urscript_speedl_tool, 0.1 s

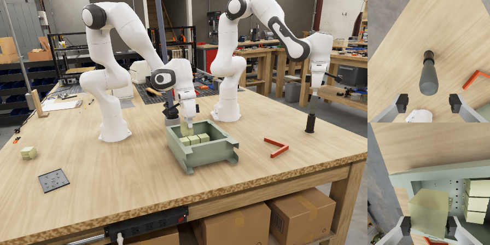R 0 405 995, 8 96 -26, -18 27 95, 51. L 663 351 1234, 0 100 0, -47 0 -88, 62. Camera 582, -2 37 93, 100 5 0

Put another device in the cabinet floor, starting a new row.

speedl(in_tool([-0.034, 0.059, 0.110, 0.11, -0.03, -0.33]), a=5) # right
rq_move(107) # right
speedl(in_tool([0.000, 0.000, 0.000, 0.00, 0.00, 0.00]), a=5) # left
rq_move(56) # left
